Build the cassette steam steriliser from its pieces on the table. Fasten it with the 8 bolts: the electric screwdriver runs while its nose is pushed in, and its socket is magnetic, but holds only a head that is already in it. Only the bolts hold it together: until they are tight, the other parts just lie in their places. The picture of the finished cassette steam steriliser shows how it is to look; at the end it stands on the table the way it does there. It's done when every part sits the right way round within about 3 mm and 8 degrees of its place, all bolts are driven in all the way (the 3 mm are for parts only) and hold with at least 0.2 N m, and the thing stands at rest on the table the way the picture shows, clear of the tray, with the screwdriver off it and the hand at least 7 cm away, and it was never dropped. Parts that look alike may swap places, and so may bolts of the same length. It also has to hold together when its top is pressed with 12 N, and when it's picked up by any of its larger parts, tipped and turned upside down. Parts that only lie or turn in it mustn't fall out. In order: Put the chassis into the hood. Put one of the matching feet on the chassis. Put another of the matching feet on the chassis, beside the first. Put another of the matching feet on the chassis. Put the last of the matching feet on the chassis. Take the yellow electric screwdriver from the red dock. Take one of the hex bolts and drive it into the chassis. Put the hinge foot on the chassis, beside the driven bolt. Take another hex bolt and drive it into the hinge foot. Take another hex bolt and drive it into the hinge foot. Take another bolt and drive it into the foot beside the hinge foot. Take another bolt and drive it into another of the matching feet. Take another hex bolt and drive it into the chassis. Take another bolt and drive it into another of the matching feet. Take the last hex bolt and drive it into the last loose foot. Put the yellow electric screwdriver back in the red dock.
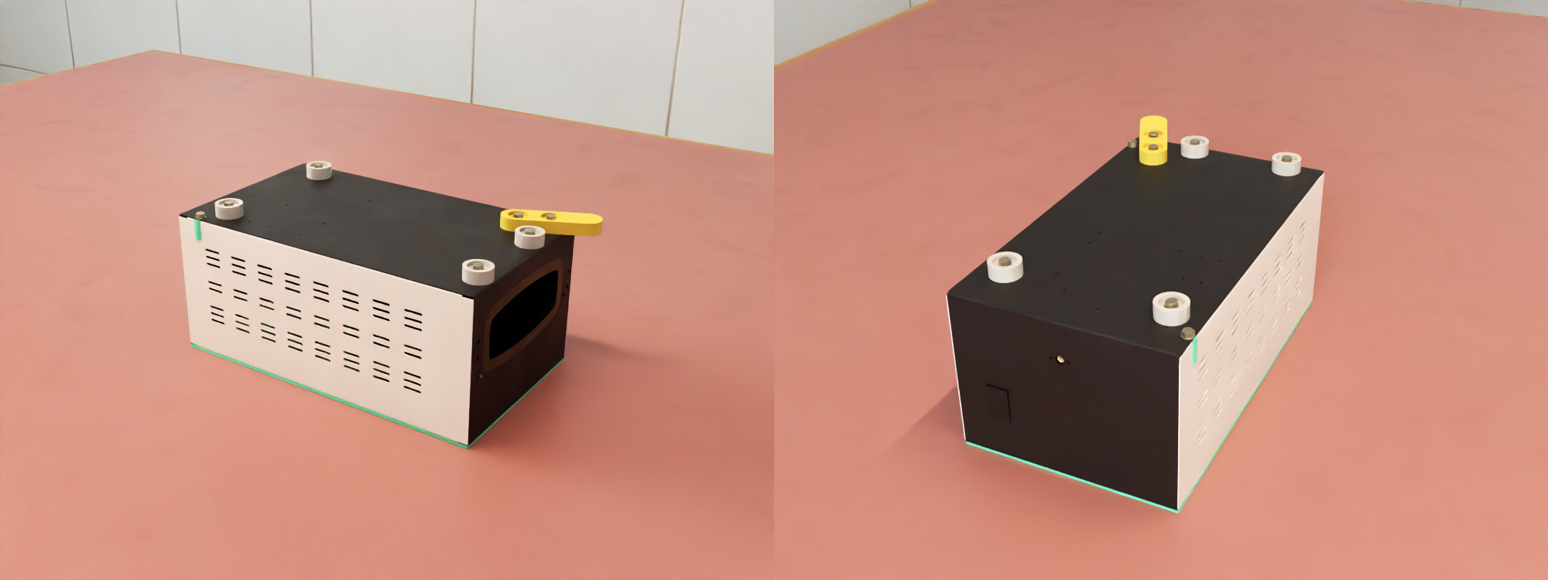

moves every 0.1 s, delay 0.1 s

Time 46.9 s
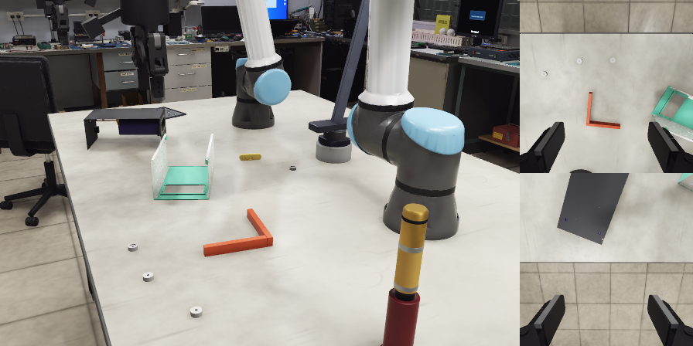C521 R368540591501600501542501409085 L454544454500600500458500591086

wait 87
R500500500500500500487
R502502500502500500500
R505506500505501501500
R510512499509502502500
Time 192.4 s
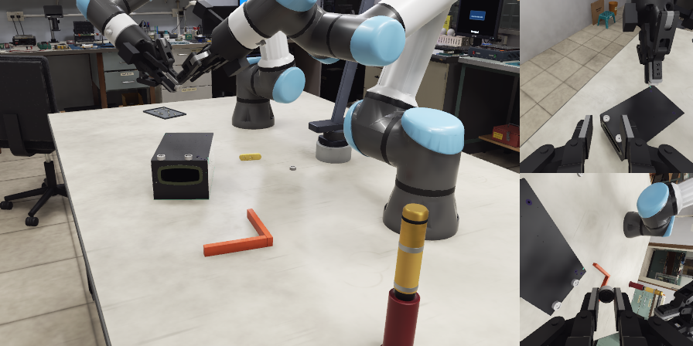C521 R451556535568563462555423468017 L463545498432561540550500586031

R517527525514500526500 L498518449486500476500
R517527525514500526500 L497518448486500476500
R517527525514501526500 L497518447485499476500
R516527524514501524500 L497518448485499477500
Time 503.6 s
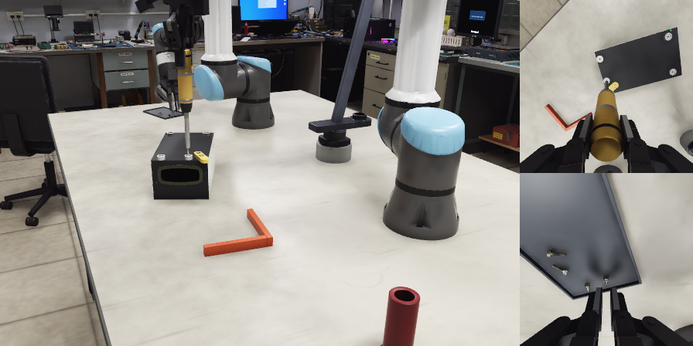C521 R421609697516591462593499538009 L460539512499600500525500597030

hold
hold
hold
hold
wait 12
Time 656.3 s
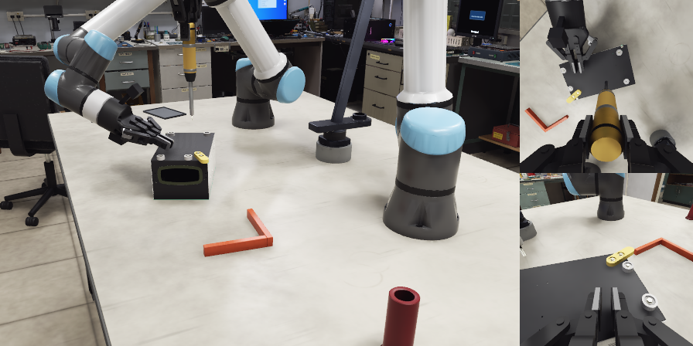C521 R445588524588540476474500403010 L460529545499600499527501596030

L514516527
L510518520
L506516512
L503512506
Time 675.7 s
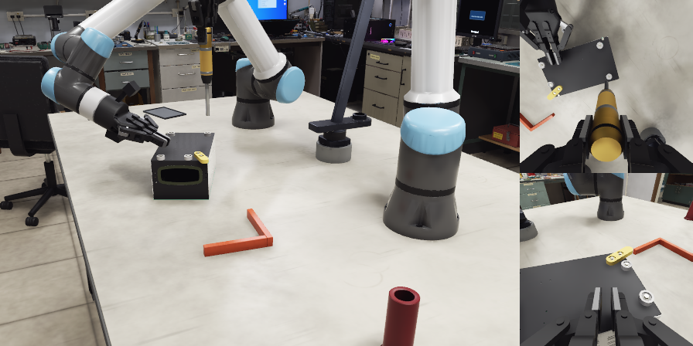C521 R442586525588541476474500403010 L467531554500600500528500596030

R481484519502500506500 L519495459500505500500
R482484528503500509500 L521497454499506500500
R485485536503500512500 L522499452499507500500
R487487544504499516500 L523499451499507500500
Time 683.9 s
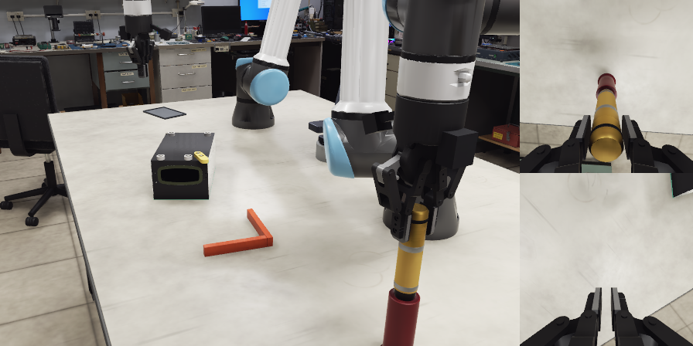C521 R415562612501600501474501403010 L546568384499600500587501549050

hold
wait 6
L500499500
L500496500
L500492500
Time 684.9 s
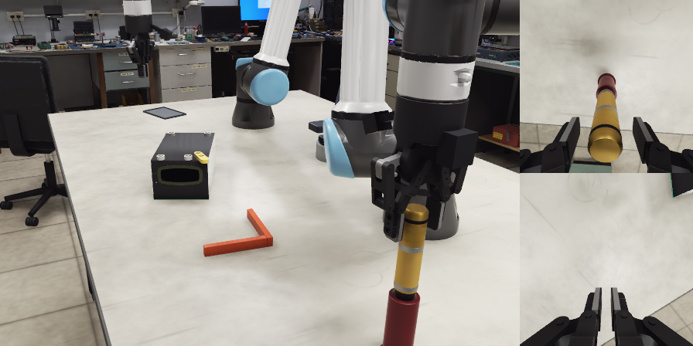C521 R415562612501600501474501403010 L546568384499600500587501549058

L500488500
L500483500
L500478500
L500474500
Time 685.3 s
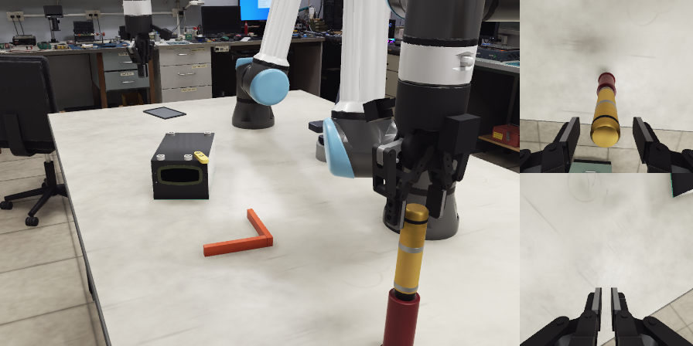C521 R415562612501600501474501403010 L546563384499600499587501549058

L500471500
L500471500
L500474500
L500479500
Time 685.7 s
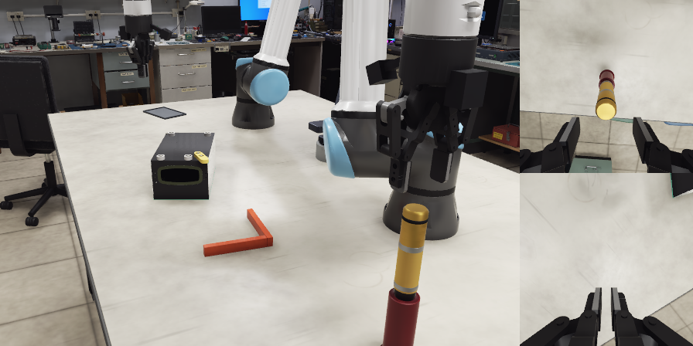C521 R415562612501600501474501403010 L546552384499600499587501549058

L500484500
L500489500
hold
hold
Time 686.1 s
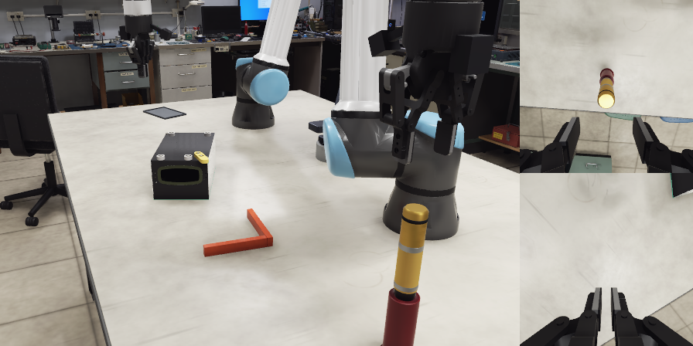C521 R415562612501600501474501403010 L546543384499600499587501549058

hold
hold
hold
hold
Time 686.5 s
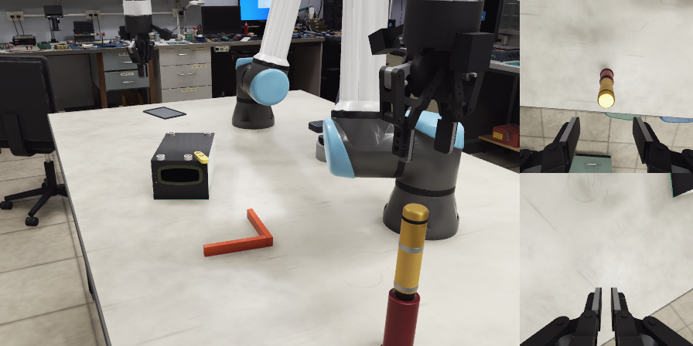C521 R415562612501600501474501403010 L546543384499600500587501549058

hold
hold
hold
hold
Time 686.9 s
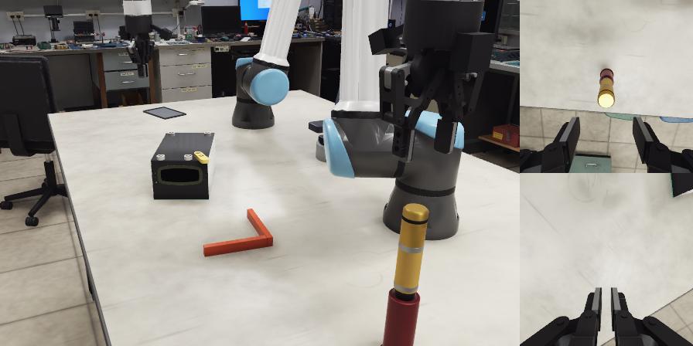C521 R415562612501600501474501403010 L546543384499600500587501549058

done
